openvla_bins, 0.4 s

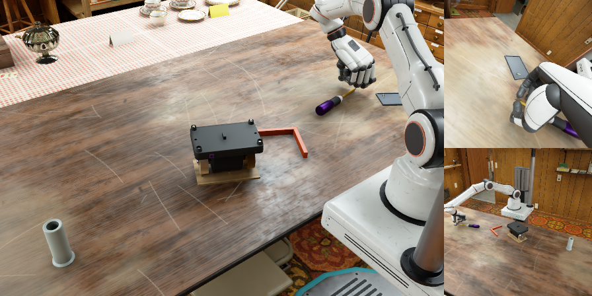R 470 -220 1548, 5 75 66, 73 42 -54, 1, tips 24 51 154, 26 83 156, 9 62 106, -14 57 94, -30 55 85. Camera 766, 0 -80 -60

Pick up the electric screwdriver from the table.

95 102 130 127 85 129 1 128 128 128 128 128 128 128 128 128 128 128 128 128 128 128
